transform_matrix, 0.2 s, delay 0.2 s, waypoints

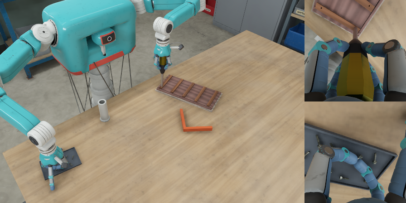R 468 -492 2, 0 0 -100, -58 -81 0, 0, tips 0 -5 110, 88 0 115, 0 6 110, -89 0 114. L 378 158 152, 1 0 -100, 100 8 1, 26, tips 0 21 120, 21 0 121, 0 -18 120, -19 0 120. Base. Camera 1157 -585 903, -55 48 -68, 66 75 0
right matrix: 0.812 -0.584 0.002 0.468 -0.584 -0.812 -0.001 -0.492 0.002 -0.001 -1.000 0.002; gripper: 0.000; thumb: 0.000 -0.005 0.110; index: 0.088 0.000 0.115; middle: 0.000 0.006 0.110; ring: -0.089 0.000 0.114
left matrix: -0.084 0.996 0.010 0.378 0.996 0.084 -0.003 0.158 -0.003 0.010 -1.000 0.152; gripper: 0.026; thumb: 0.000 0.021 0.120; index: 0.021 0.000 0.121; middle: 0.000 -0.018 0.120; ring: -0.019 0.000 0.120
base: 0.000 0.000 0.000

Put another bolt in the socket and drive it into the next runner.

right matrix: 0.809 -0.588 0.000 0.469 -0.588 -0.809 0.008 -0.492 -0.004 -0.007 -1.000 0.000; thumb: 0.000 -0.002 0.108; index: 0.083 0.000 0.118; middle: 0.000 0.000 0.107; ring: -0.084 0.000 0.118
left matrix: -0.090 0.996 0.005 0.379 0.996 0.090 -0.006 0.158 -0.006 0.004 -1.000 0.147; gripper: 0.012; thumb: 0.001 -0.002 0.106; index: -0.018 0.003 0.091; middle: 0.006 0.015 0.095; ring: 0.014 0.003 0.095
